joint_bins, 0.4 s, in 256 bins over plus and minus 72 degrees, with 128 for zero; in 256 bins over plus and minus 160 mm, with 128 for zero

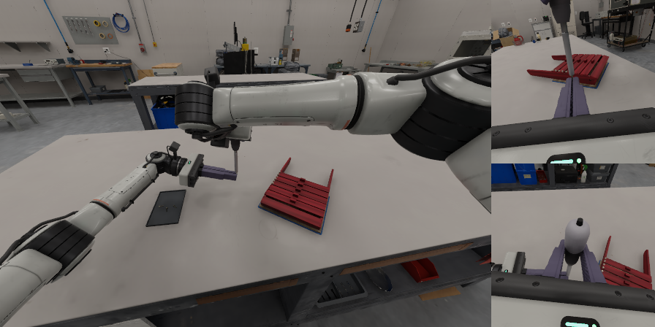R joints 111 -2 -98 83 -124 89 96, 611 48 230, 82 -14 -56, -17 -99 -1, 29. L joints 58 24 -44 48 -53 79 -87, 600 61 85, 1 -98 -20, -100 -1 0, 2. Torso joints 223. Base. Camera 158 3 449, 82 3 -57, 4 -100 0

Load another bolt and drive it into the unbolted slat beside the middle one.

128 127 128 127 128 128 128 39 128 128 128 128 128 128 128 0 128 128 128 128
